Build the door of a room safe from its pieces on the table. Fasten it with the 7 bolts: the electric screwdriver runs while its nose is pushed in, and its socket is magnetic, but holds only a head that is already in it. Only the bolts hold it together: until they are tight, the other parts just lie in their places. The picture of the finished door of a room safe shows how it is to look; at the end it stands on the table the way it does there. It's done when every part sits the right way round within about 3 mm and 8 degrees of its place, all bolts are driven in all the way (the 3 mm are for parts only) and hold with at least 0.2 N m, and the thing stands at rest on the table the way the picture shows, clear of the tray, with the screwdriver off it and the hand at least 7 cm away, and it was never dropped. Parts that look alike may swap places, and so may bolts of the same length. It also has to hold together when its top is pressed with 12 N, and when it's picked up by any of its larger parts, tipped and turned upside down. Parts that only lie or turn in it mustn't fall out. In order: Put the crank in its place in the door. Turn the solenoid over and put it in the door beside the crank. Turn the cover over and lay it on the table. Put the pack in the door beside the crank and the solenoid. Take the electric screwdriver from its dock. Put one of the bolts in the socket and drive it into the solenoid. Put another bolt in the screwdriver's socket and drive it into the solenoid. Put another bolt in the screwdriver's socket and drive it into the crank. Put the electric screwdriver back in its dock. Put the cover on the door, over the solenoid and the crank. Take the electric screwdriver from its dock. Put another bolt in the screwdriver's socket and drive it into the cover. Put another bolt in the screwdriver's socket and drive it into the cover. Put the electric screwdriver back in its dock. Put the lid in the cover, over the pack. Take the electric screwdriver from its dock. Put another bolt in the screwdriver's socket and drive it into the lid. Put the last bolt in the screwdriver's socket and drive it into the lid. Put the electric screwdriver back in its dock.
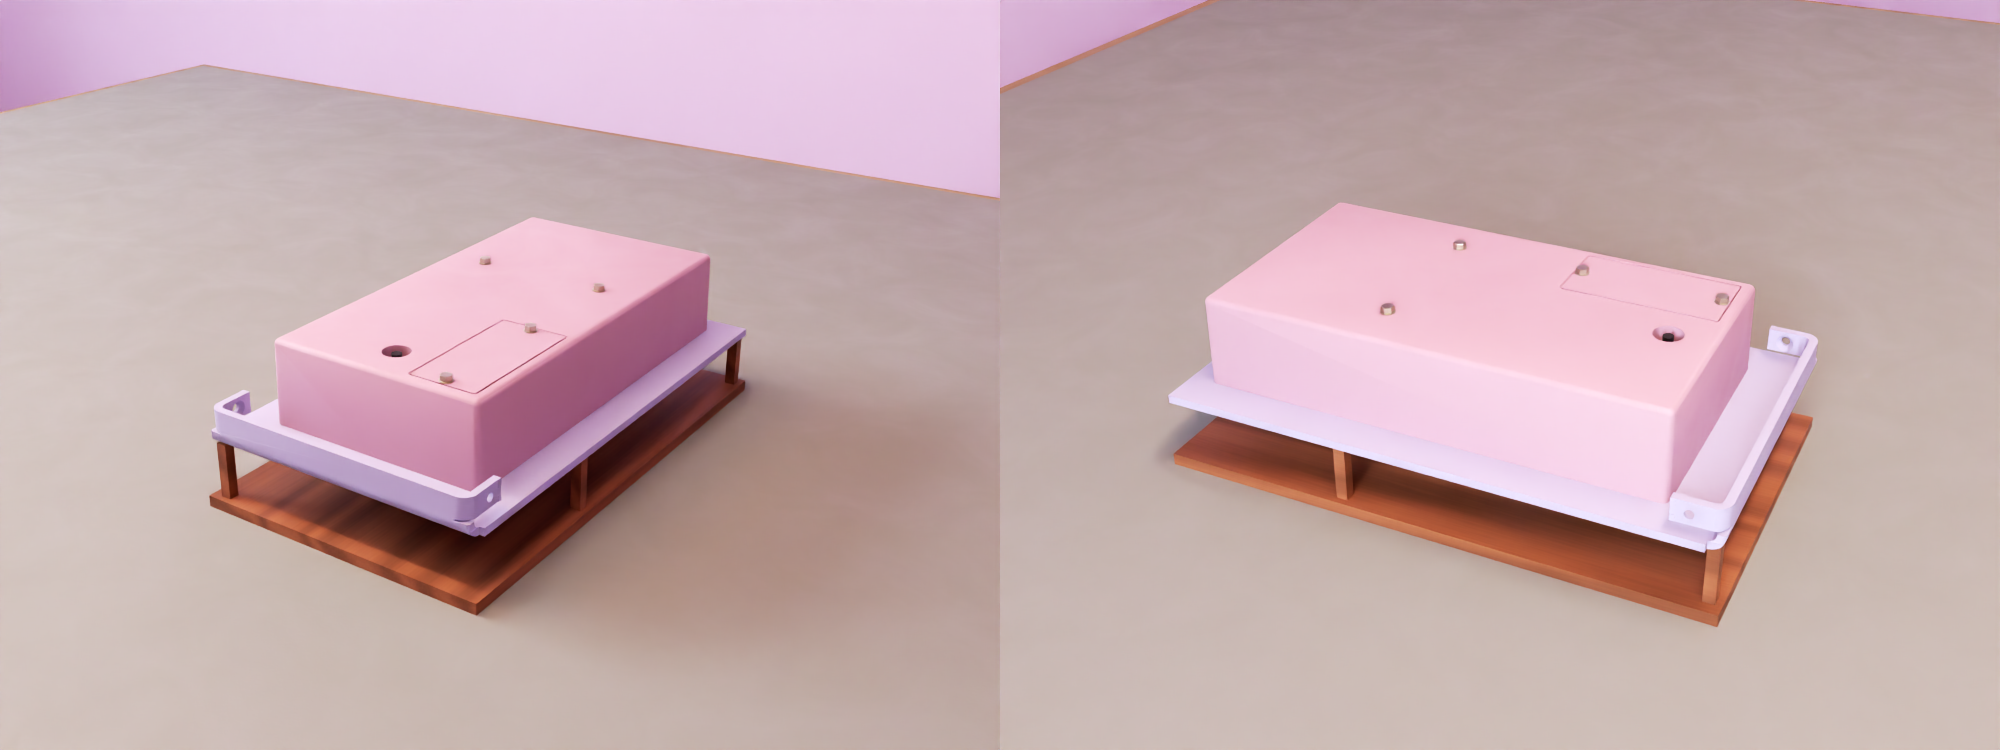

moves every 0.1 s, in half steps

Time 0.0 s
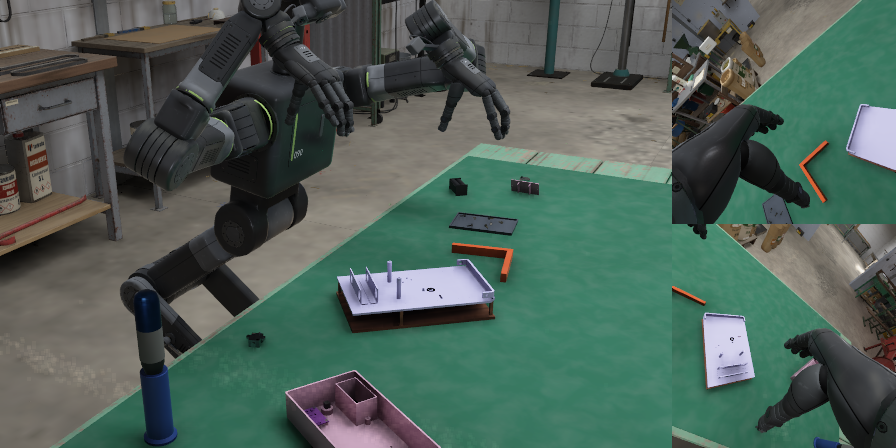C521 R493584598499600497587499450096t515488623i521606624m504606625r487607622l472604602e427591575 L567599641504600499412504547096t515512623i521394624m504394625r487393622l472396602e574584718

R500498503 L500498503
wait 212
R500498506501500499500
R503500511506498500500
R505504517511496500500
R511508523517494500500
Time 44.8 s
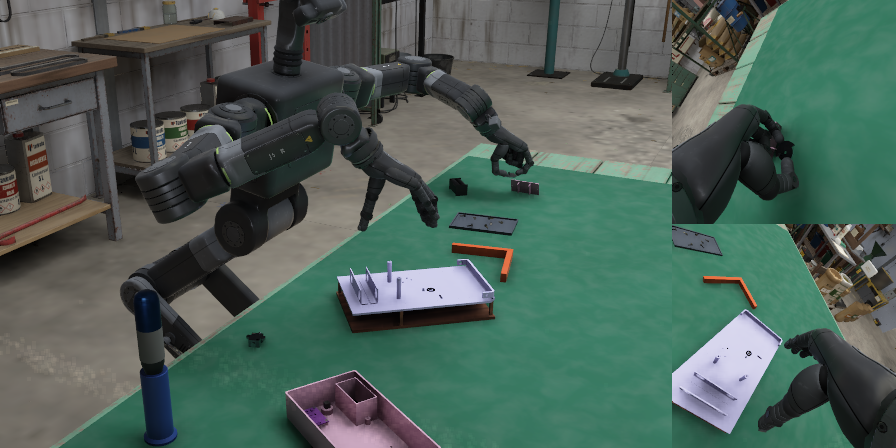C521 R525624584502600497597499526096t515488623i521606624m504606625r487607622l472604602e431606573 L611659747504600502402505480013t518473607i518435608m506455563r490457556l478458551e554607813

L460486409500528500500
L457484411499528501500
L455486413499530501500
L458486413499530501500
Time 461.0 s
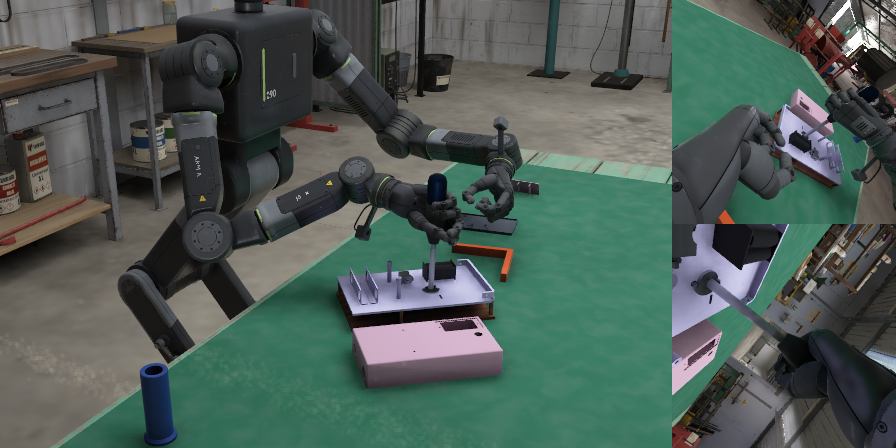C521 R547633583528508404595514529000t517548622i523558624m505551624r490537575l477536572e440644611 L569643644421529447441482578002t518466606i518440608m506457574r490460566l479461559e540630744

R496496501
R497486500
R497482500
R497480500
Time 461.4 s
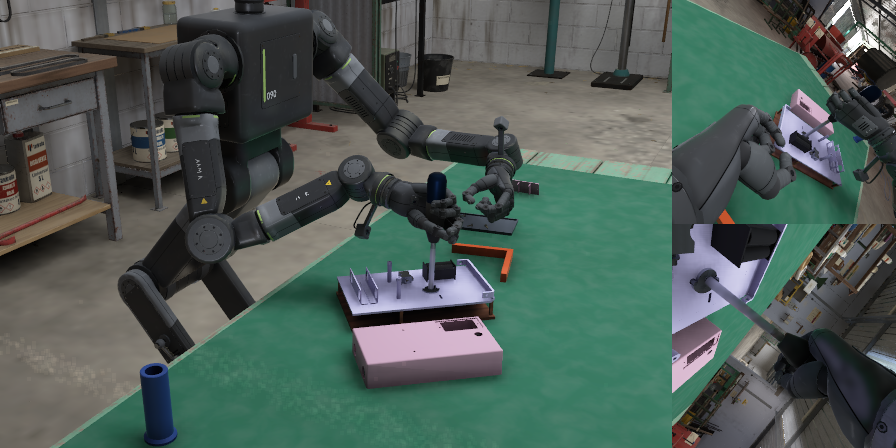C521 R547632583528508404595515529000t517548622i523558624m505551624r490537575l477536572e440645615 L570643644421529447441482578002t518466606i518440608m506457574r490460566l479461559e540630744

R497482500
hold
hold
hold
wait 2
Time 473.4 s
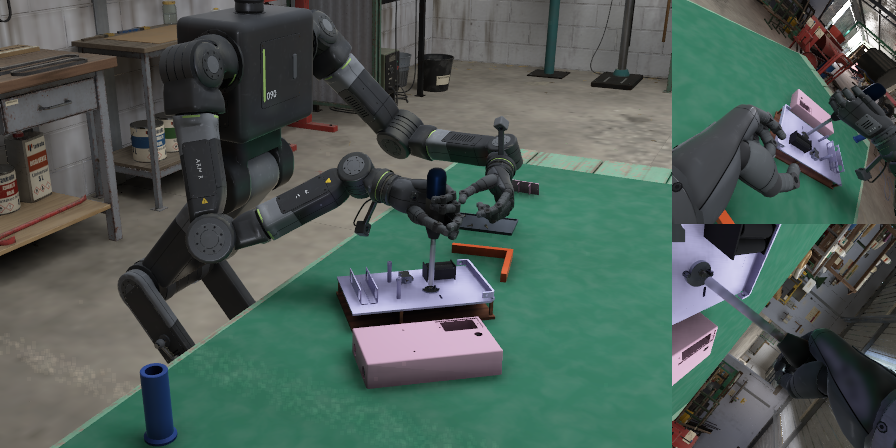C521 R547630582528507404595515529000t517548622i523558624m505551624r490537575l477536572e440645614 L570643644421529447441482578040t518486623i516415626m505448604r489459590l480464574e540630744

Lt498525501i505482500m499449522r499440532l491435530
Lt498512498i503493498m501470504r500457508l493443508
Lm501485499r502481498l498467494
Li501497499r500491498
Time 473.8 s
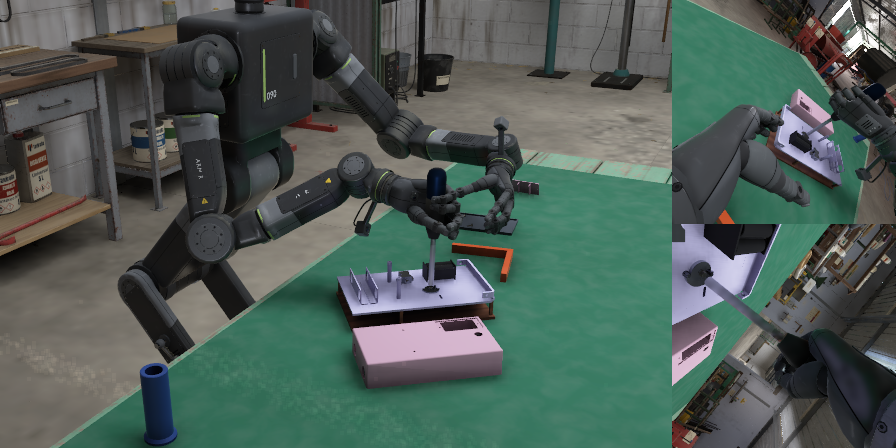C521 R547630582528507404595515529000t517548622i523558624m505551624r490537575l477536572e440645614 L570643644421529447441482578096t515511623i521396625m504396626r488398623l471399604e540630744

Ll501496498
hold
hold
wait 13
R499492501 L500498497500502497500t500496501i500505501m500505500r500505500l500504502
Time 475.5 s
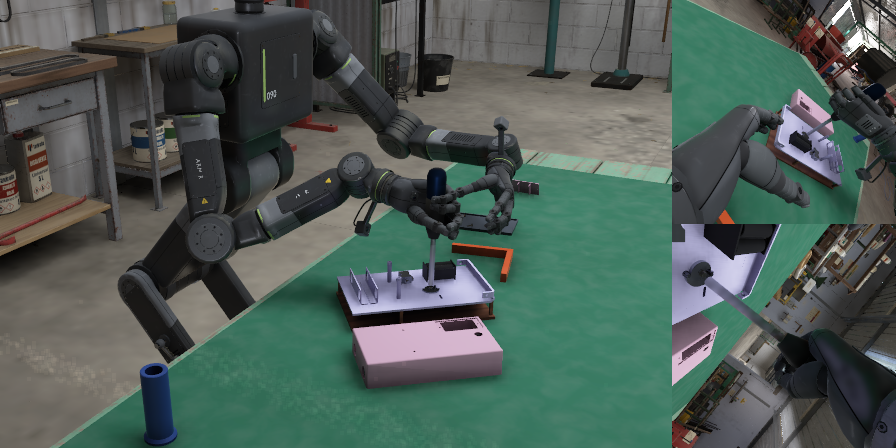C521 R547630582528507404595515529000t517548622i523558624m505551624r490537575l477536572e440645614 L570643644421529447441482578096t515512623i521394624m504393625r487393621l472395602e540630744

R499480501 L502498490502504493500
R499462501 L506500478505506485500t500496501m500505500
R497444500 L514502462509512472500l500501501
R500434497503494500500 L519504451514518456500l500502501
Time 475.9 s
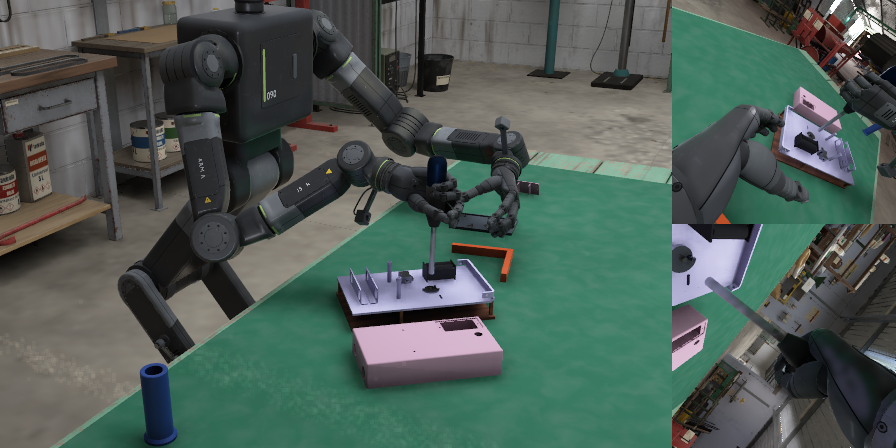C521 R547623583528507404595515529000t517548622i523558624m505551624r490537575l477536572e442644613 L572644639422542453443486581093t515508624i521399625m504399625r487398621l472399604e543627739

R504434493503482500500 L524504441517522445500l500501501
R514442486500464500500 L523506440518524438500l500499500
R526450478500446500500 L518506441520526437500
R536454471500436500500 L517506442520526437500
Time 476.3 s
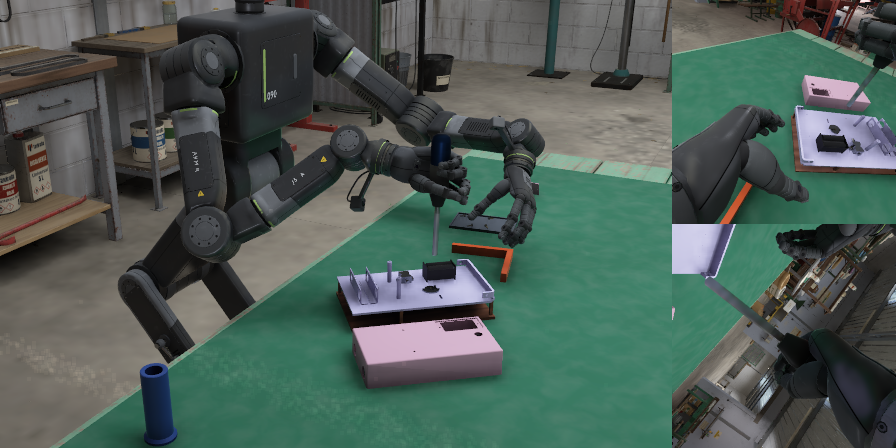C521 R552613580552507415584515553000t517548622i523558624m505551624r490537575l477536572e442637599 L577647628440575473455496589093t515507624i521399625m504399625r487398621l472400605e550617726

R539456465503434500500 L517508442518524435500
R533462468503446500500 L521510441518524435500
R523472475503464500500 L524510441518526435500
R514484489503480500500 L524506444520524440500
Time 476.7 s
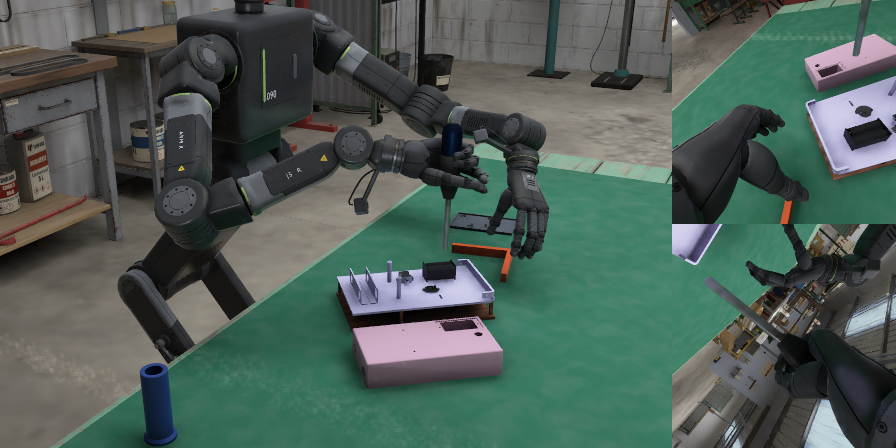C521 R559607575576507436563515576000t517548622i523558624m505551624r490537574l477536572e436618578 L583649617474596492471500596093t515507624i521399625m504399625r487398621l472400605e552608712

R507490496 L520508448515522447500
L518508458512516458500
L512506469508512470500
L509502483503506483500
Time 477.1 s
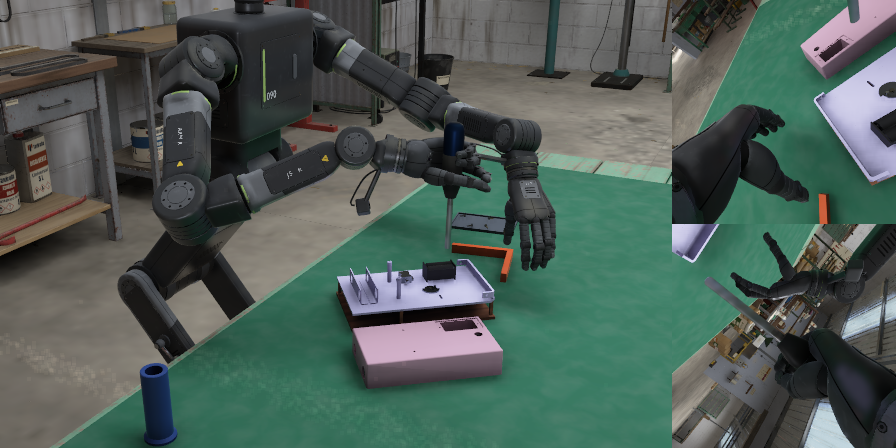C521 R559606574578507437561514578000t517548622i523558624m505551624r490537574l477536572e436616576 L588651609499600502481498598093t515507624i521399625m504399625r487398621l472400605e550601700

hold
hold
L497498503500500500500
hold
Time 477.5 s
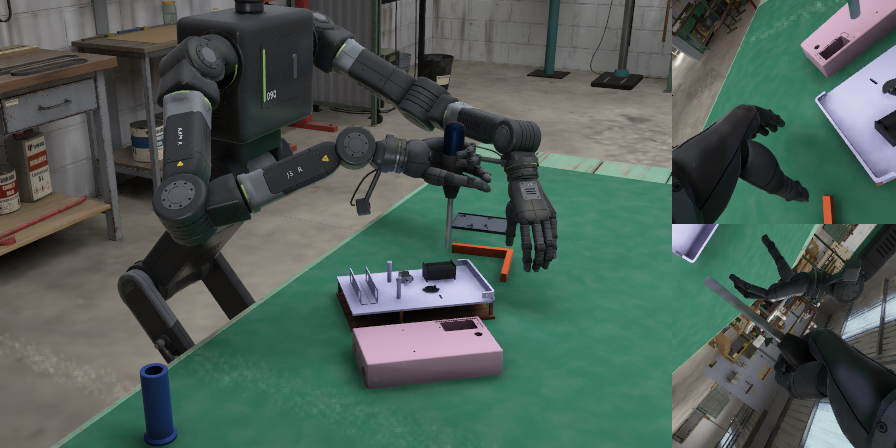C521 R559606574578507437561514578000t517548622i523558624m505551624r490537574l477536572e436616576 L588651608501600502481498598093t515507624i521399625m504399625r487398621l472400605e549600699

hold
hold
hold
B500495500
B500487500
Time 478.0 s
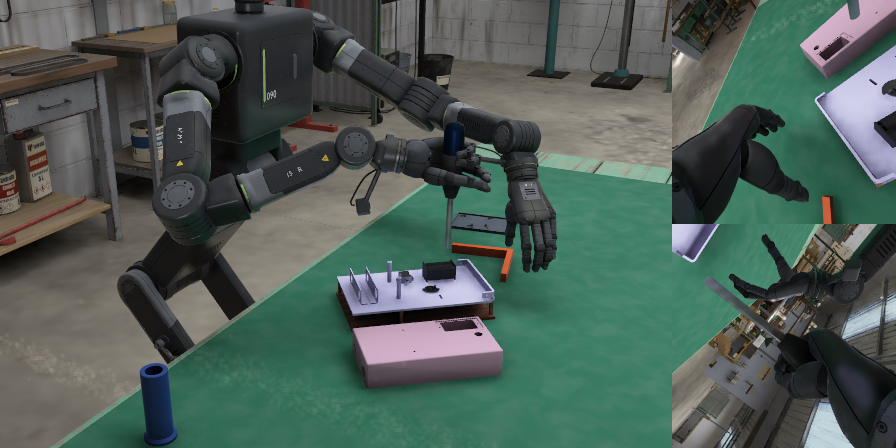C521 R559606574578507437561515578000t517548622i523558624m505551624r490537574l477536572e435616575 L588651608500600501481499598093t515507624i521399625m504399625r487398621l472400605e549600698

B500476500
B499466500
B499456500
B499448500
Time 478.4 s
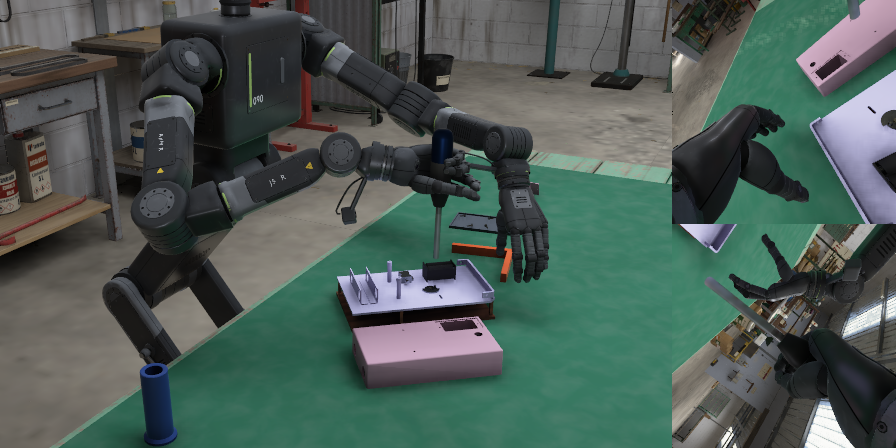C521 R551606561577507437562514577000t517548622i523558624m505551624r490537574l477536572e429616564 L580651595500600501481499598093t515507624i521399625m504399625r487398621l472400605e542600687

B500443500
B499439500
B499437500
B499438499
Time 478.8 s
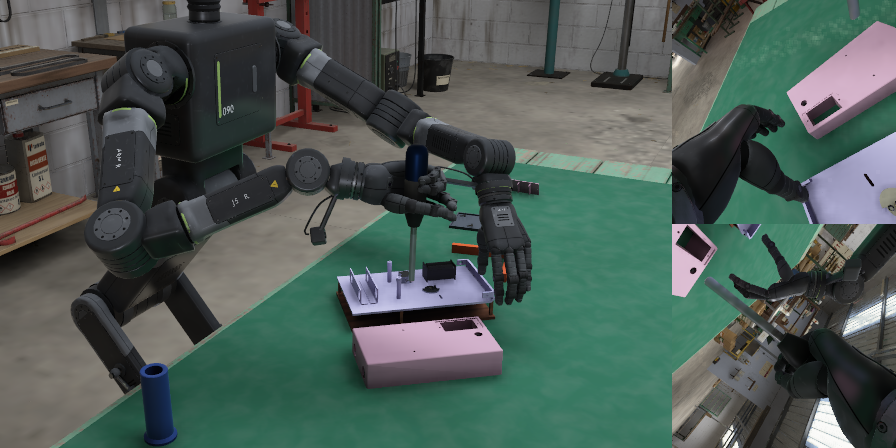C521 R539606539578507437561514578000t517548622i523558624m505551624r490537574l477536572e417616543 L567651573501600502481498598093t515507624i521399625m504399625r487398621l472400605e530600666

B500441499
B499445500
B499451500
B499458500
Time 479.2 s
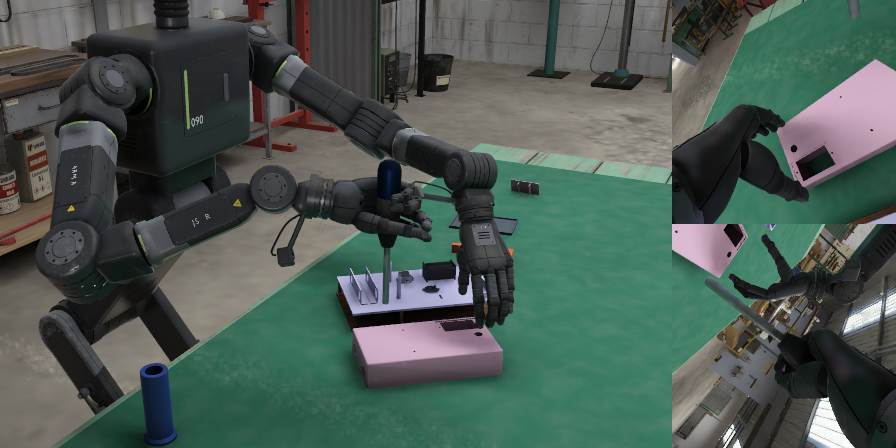C521 R529607522578507437561514578000t517548622i523558624m505551624r490537574l477536572e405616523 L557651556501600502481498598093t515507624i521399625m504399625r487398621l472400605e519600647

B500468500
B500479500
B500489500
hold
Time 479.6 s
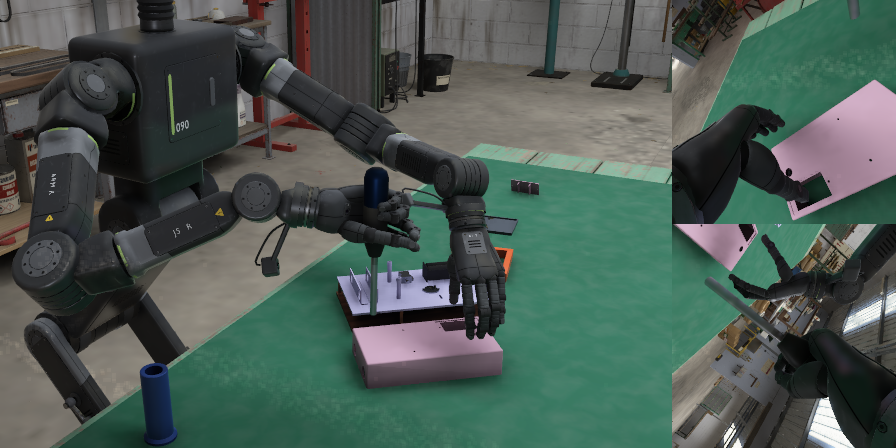C521 R523606513578507437561514578000t517548622i523558624m505551624r490537574l477536572e401616515 L552651547501600502481498598093t515507624i521399625m504399625r487398621l472400605e514600638

hold
hold
hold
hold
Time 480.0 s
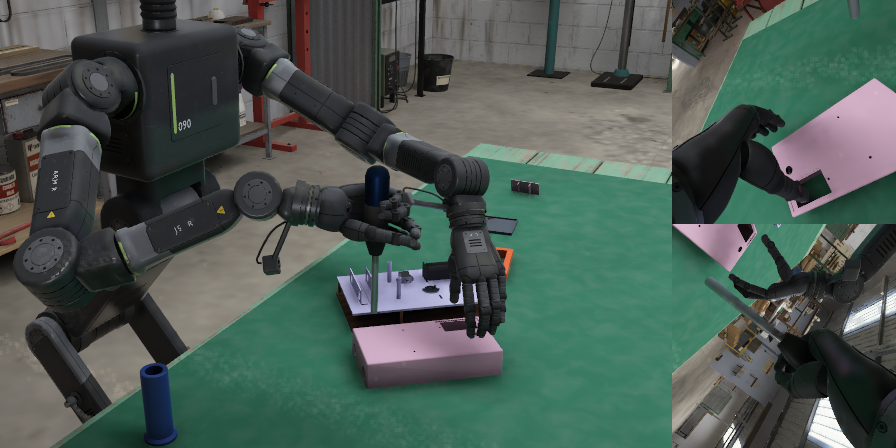C521 R524606514577507437562514578000t517548622i523558624m505551624r490537574l477536572e400616515 L552651547501600502481498598093t515507624i521399625m504399625r487398621l472400605e514600638

hold
hold
hold
hold
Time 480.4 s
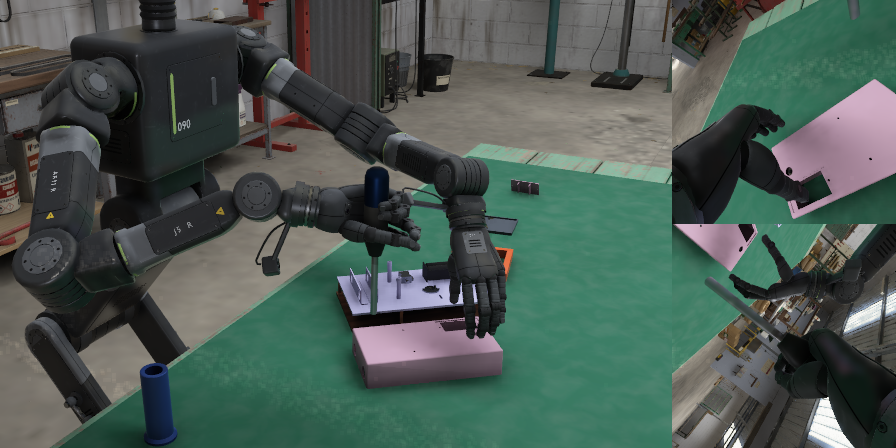C521 R524606513577507437562514578000t517548622i523558624m505551624r490537574l477536572e400616515 L552651547501600502481498598093t515507624i521399625m504399625r487398621l472400605e514600638

hold
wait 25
L499500501
L497508500
L494520497
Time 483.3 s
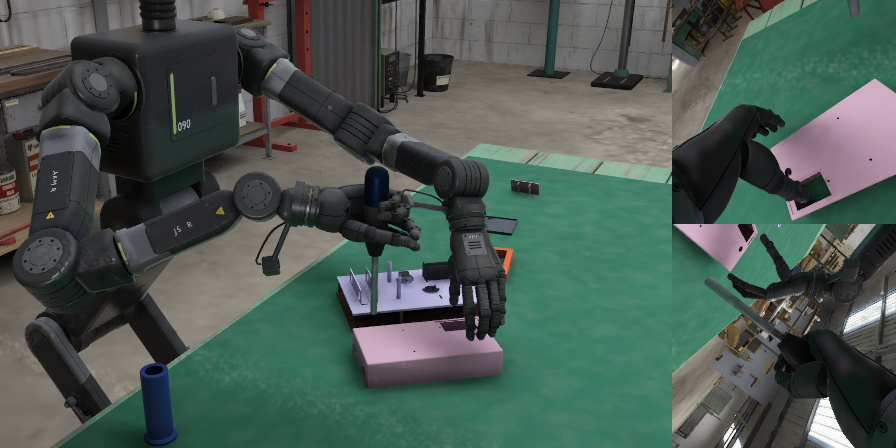C521 R524606513577507437562514578000t517548622i523558624m505551624r490537574l477536572e400616515 L552653547501600502481499598093t515507624i521399625m504399625r487398621l472400605e513600637

L490538496
L490546496e486508486
L492542497
Ri499497499 L499530499499498499500e495496489
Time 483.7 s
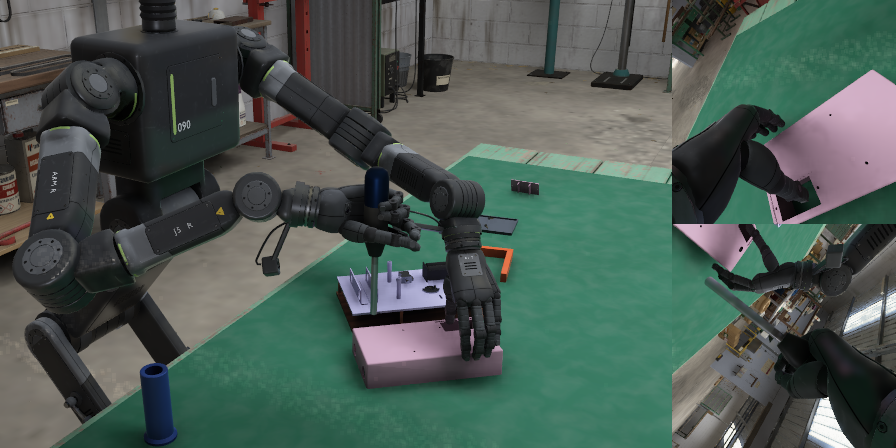C521 R524606513578507437562514578000t517548622i523558624m505551624r490537574l477536572e400616515 L551661545500600502481498598093t515507624i521399625m504399625r487398621l472400605e511602635

L499522501
L500516503
hold
hold
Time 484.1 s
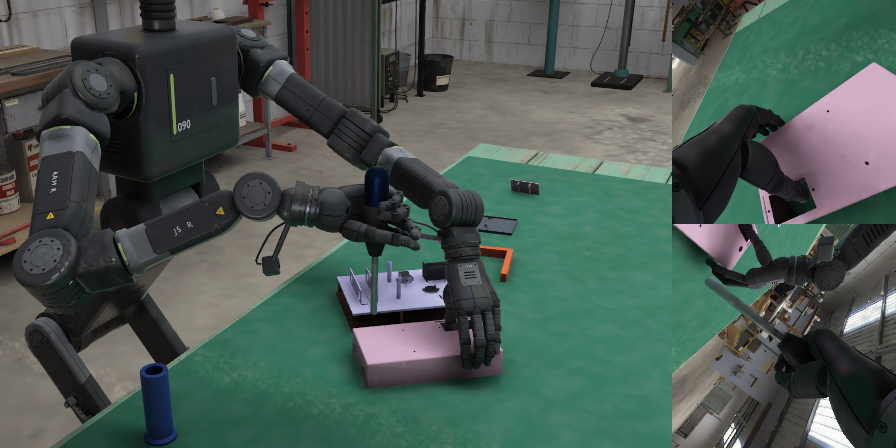C521 R524606513577507437562514578000t517548622i523558624m505551624r490537574l477536572e400616515 L551664545501600501481499598093t515507624i521399625m504399625r487398621l472400605e510602634

hold
L498496504
hold
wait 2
Lt500496500i500504500m500503500r500504500l500503502
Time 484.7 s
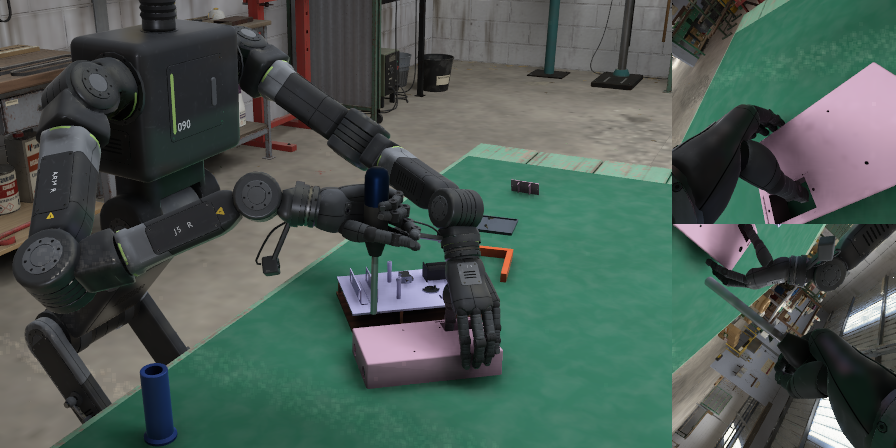C521 R524606513578507437562514578000t517548622i523558624m505551624r490537574l477536572e400616515 L551664545501600501480499598093t515507624i521399625m504399625r487398621l472400605e510602634

Lt500491500i500510500m500509500r500510500l500508504
Lt500488500i500513500m500512500r500513500l500510504
Lt500489500i500512500m500512500r500513500l500508503
Rt499504498 Lt499500500i500499500r500513500l500508501
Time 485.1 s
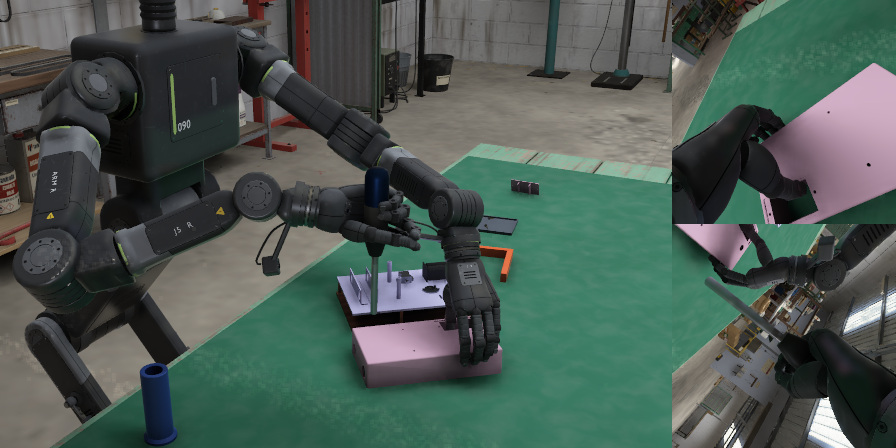C521 R524606513577507437562514578000t517548622i523558624m505551624r490537574l477536572e400616515 L551664545501600501480499598076t516501624i521410625m504410625r487411621l472411609e510602634

Lt500479501i500508501m500502500r500502500l500501500
Lt501460496i500516500m500505499r500503500
Lt502446491i499525498m500508499r501504500
Rt499504499 Lt502450491m500511499r501506500
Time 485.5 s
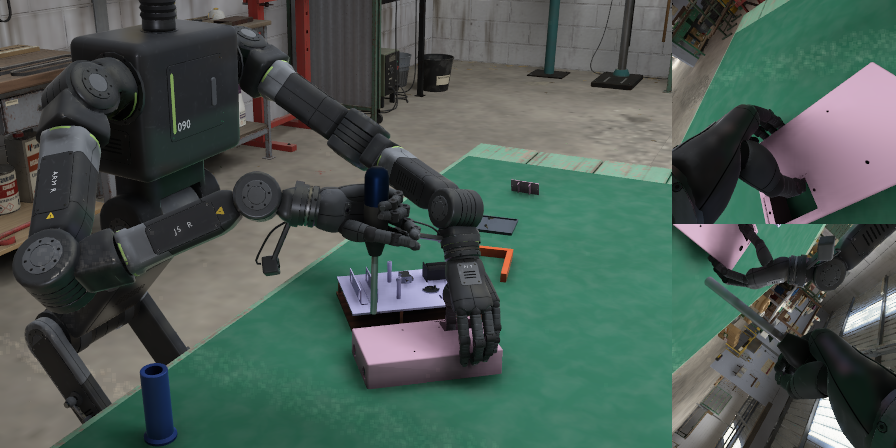C521 R524606513578507437562514578000t517548622i523558624m505551624r490537574l477536572e400616515 L551664545501600501481499598074t516497625i521409625m504408625r487409621l472411609e510602634

Li499528498m500514499l500501500
hold
Rt499505498
Lt502452490
hold
hold
hold
hold
hold
hold
hold
hold
hold
hold
hold
hold
hold
hold
hold
hold
Lt501453490
hold
hold
Rt498504498i500498500
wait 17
Rt499504499
Lm501514499
hold
hold
Rt499505498i499497499
hold
hold
hold
hold
hold
hold
hold
Ri500497499
hold
hold
hold
hold
hold
hold
hold
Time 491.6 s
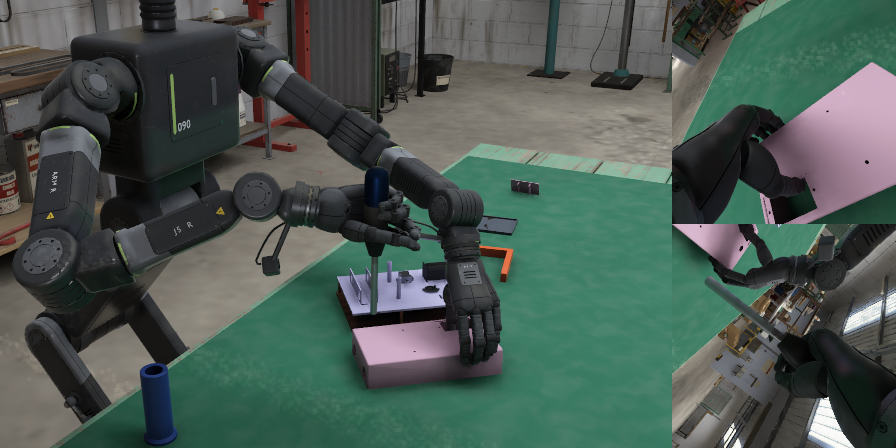C521 R524606513578507437562514578000t516548623i523558624m505551624r490537574l477536572e400616515 L551664545501600501480499598073t515497624i521409625m504408625r487409621l472412609e510602634

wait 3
L498492504e504490499
L498482504
L500462503
L498444504
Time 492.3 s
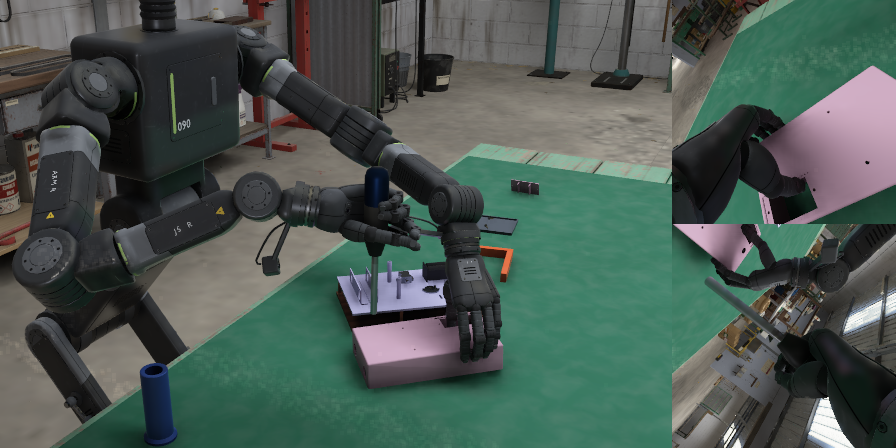C521 R524606513577507437562514578000t516548623i523558624m505551624r490537574l477536572e400615515 L551662545501600501480499598073t515497624i521409625m504408625r487409621l472412609e512601635

L498432510499500501500
L501434524496500501500e534484542
L503436544494500503500m500514498l500502501
L501436562491500505500
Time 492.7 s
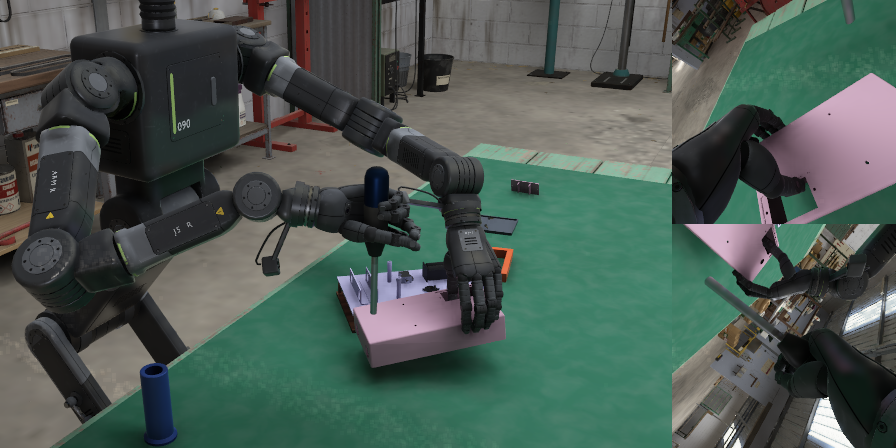C521 R524606513578507437561514578000t516548623i523558624m505551624r490537574l477536572e400615515 L551649549501600499480501598073t515497624i521409625m504408625r488409621l472412609e518598644

L497440575489500505500
L495444582487498507500l500502501
L495450585487498507500
L498452588486498508500
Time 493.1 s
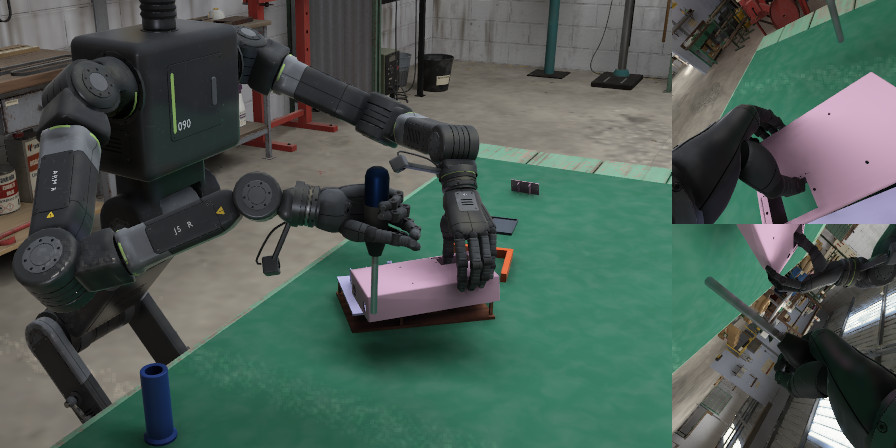C521 R524606513578507437561514578000t516548623i523558624m505551624r490537574l477536572e400615515 L551639563498600491479509597073t515497624i521409625m504408625r488409621l472413610e524600664

L501458591486500508500l501500500
L504462593486500508500l500499500
L505470595487500507500
L503476599487500507500e493498603
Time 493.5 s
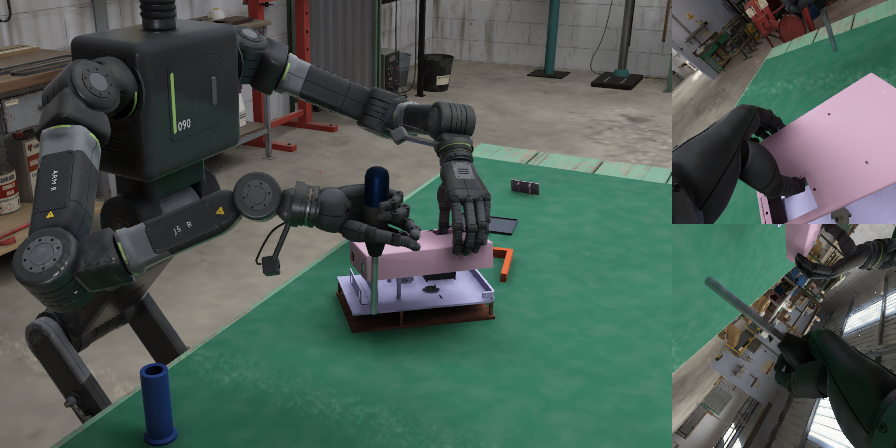C521 R524606513578507437561514578000t516548623i523558624m505551624r490537574l477536572e400615515 L551632578494598482479516596073t515497624i521409625m504408625r488409621l473412610e525602684

L502484598489498505500
L501494593489498505500r500507500
L498510574491500505500
L499528548
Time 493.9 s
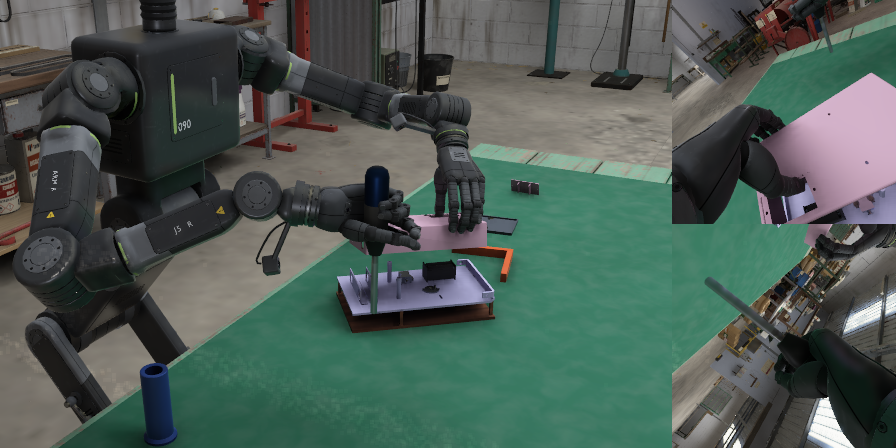C521 R524606514578507437561514578000t516548623i523558624m505551624r490537574l477536572e400616515 L551631598492596474477524594073t515497624i521409625m504408625r487409621l472412610e521602703

L500536523
L500532506
L500520500
hold
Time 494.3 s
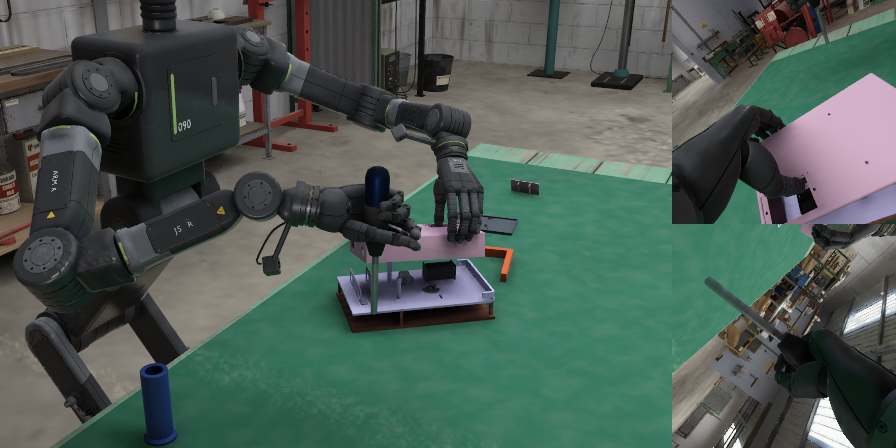C521 R524606513577507437562514578000t516548623i523558624m505551624r490537574l477536572e400616515 L551637601491596474477524594073t515497624i521409625m504408625r487409621l472412610e519604705

L497500500l499499500
hold
hold
hold
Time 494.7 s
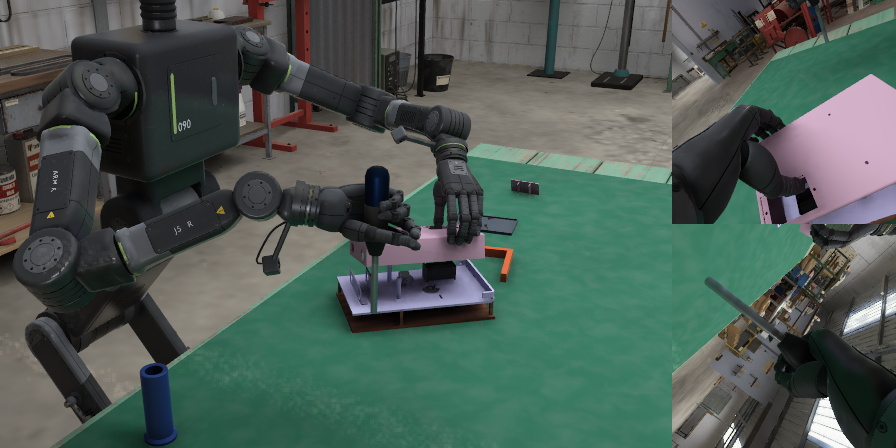C521 R524606514578507437562514578000t516548623i523558624m505551624r490537574l477536572e400616515 L551638600491596474477524594073t515497624i521409625m504408625r487409621l472411609e519604705

Ll500501500
hold
L499496501499500501500
Ll500502501
Ll500503501
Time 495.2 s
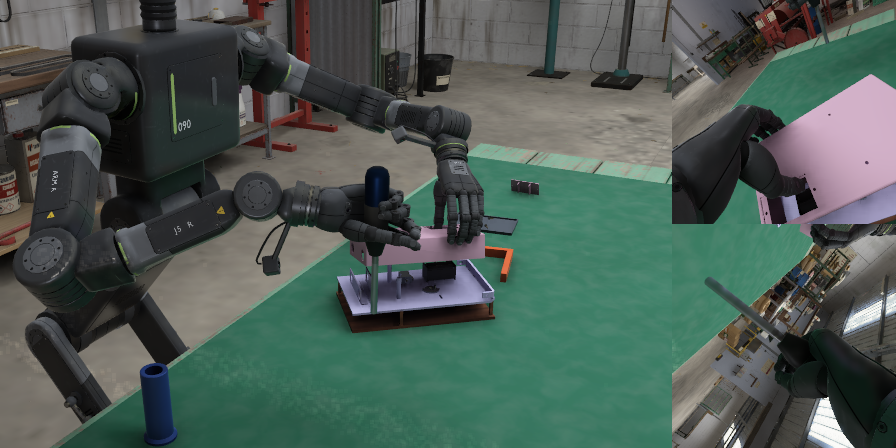C521 R524606514577507437562514578000t516548623i523558624m505551624r490537574l477536572e400616515 L551638600490596473477524594073t515497624i520409625m504409625r487409621l472411609e519604705

Ll500502501
Ll501500500
hold
hold
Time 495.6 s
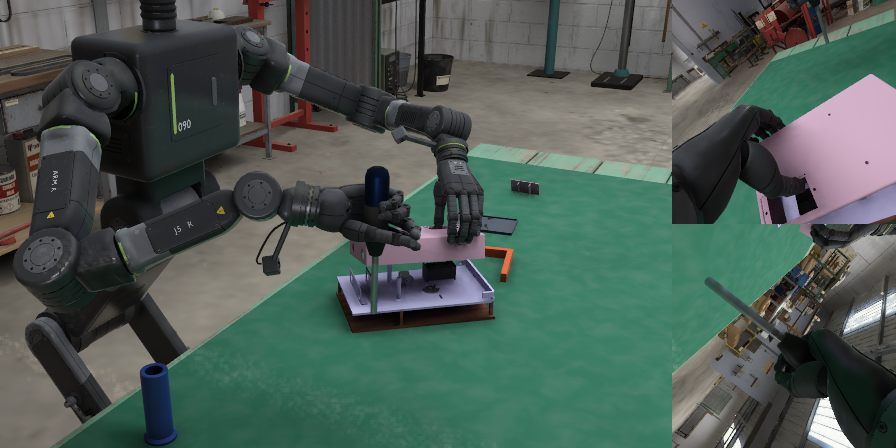C521 R524606514577507437562514578000t516548623i523558624m505551624r490537574l477536572e400616515 L551638600490596473477524594073t515497624i520409625m504409625r487409621l472411609e519604705

Li500528498
Ll499500500
hold
hold
hold
hold
hold
Lt502452491
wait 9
Ll500499500
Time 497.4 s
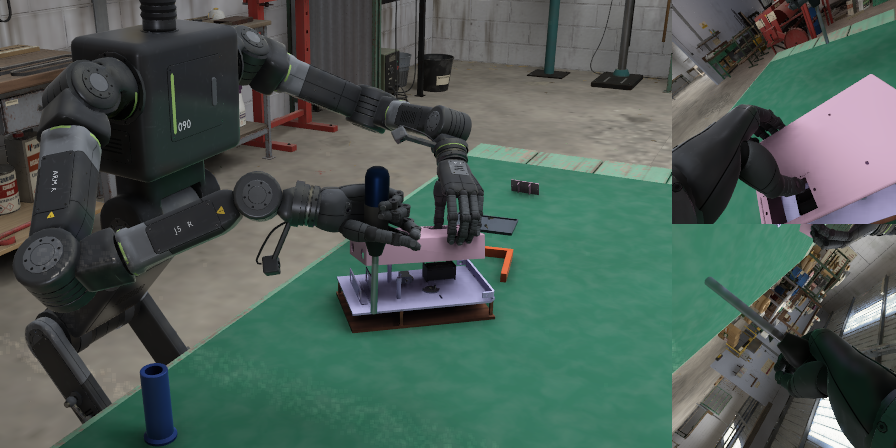C521 R524606514577507437562514578000t516548623i523558624m505551624r490537574l477536572e400616515 L551638600490596473477524594073t515497625i521409625m504409625r487409621l472412609e519604705

L499498501497500503500
L499502501494502508500
L499508501491506514500
L497516500490506518500
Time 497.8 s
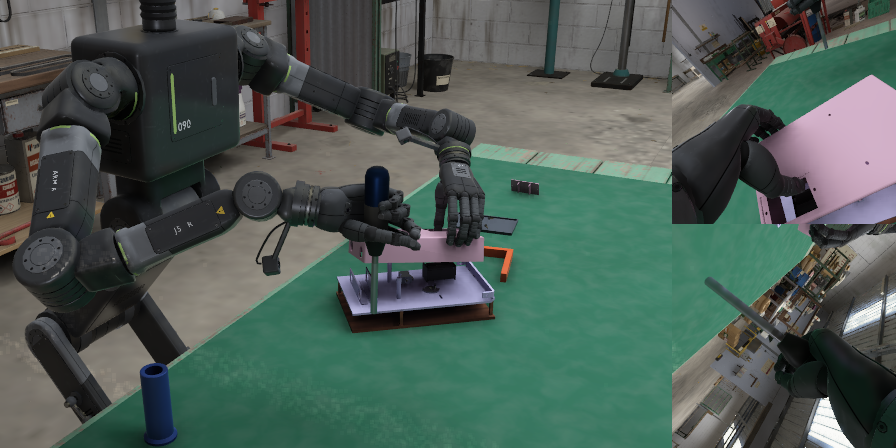C521 R524606514578507437562514578000t516548623i523558624m505551624r490537574l477536572e400616515 L551639600485594470478526594073t515497625i521409625m504409625r487409621l472410609e519606704

L497520500491504514500l500502501
L497518500
L494510500
L492504500l500499500
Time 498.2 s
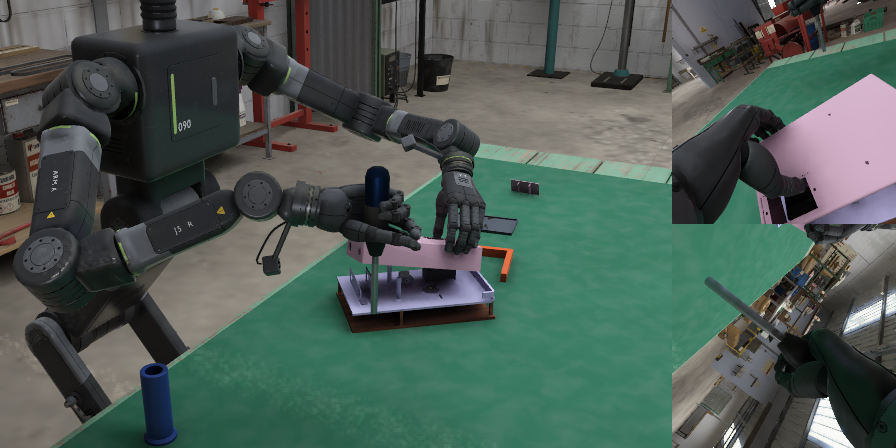C521 R524606514577507437562514578000t516548623i523558624m505551624r490537574l477536572e400616515 L550643600479592467478529593073t515497625i521409625m504409625r487409621l472412610e517609703

L489500500501500499500r500507501l500499500
L487502501502500493500
L484504501502500487500l500501500
L483506500502500482500
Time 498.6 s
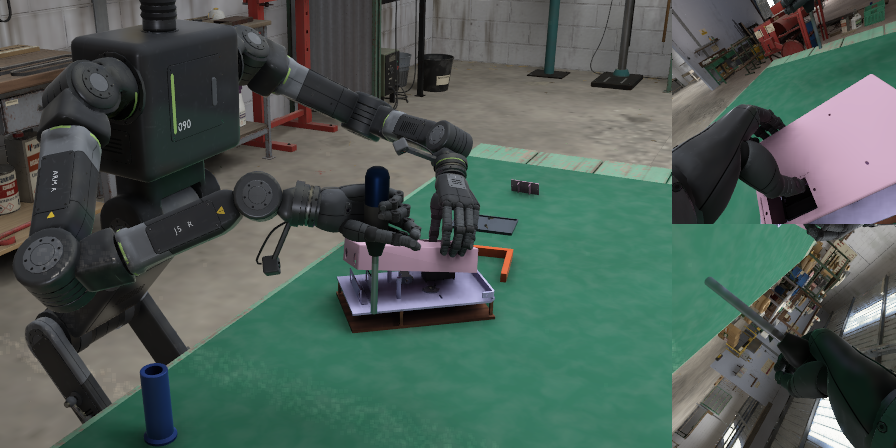C521 R524606514578507437562514578000t516548623i523558624m505551624r490537574l477536572e400616515 L548644600484593468479529593073t515497625i521409625m504409625r487409622l473412610e517609705

L484504498503500483500r500506500
L489502494503500486500l499498499
L493500493502500490500t503452491
L497498489
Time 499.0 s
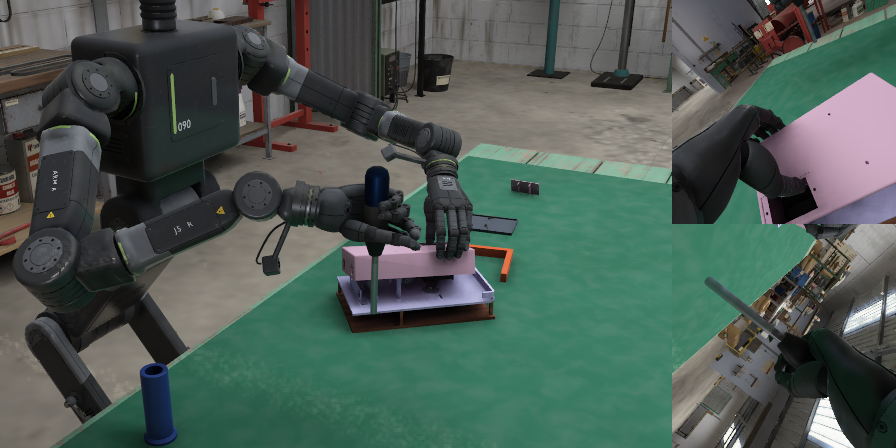C521 R524606514577507437562514578000t516548623i523558624m505551624r490537574l477536572e400616515 L547645598493595469482529594073t515497625i521409625m504409625r487409622l473413610e517609706

L499500490506500500500
L500502489511500503500
L499506490517500503500r500507500l498497499
L500508489518500502500
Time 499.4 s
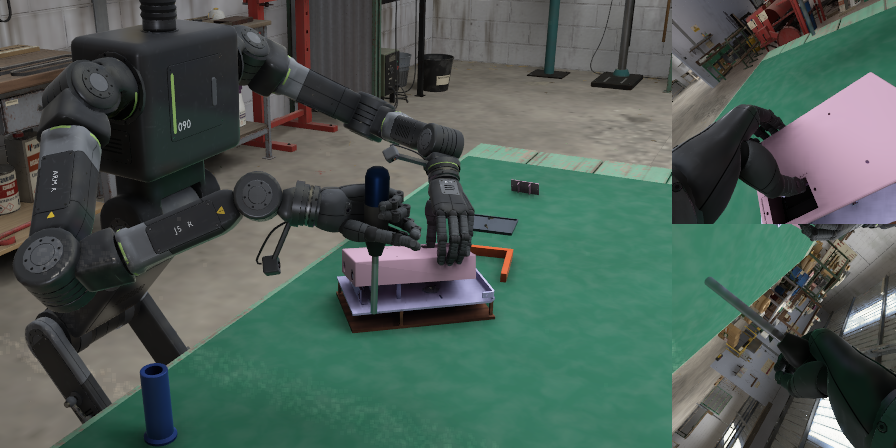C521 R524606514577507437562514578000t516548623i523558624m505551624r490537574l477536572e400616515 L547646596492597477482521596073t516497625i521409625m504409625r487409622l472413610e518608702

L500508489520500503500
L500506489520500503500
L500506492518500505500
L500508494517500503500
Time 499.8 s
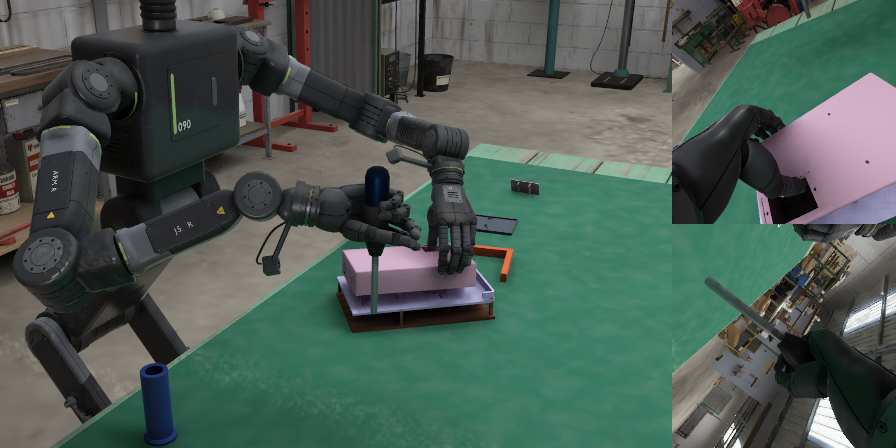C521 R524606513577507437562514578000t516548623i523558624m505551624r490537574l477536572e400616515 L548649595489599490481508598073t516497625i521409625m504409625r487409622l472413610e521607695

L501506499514500503500
L501500504
L501496507
hold
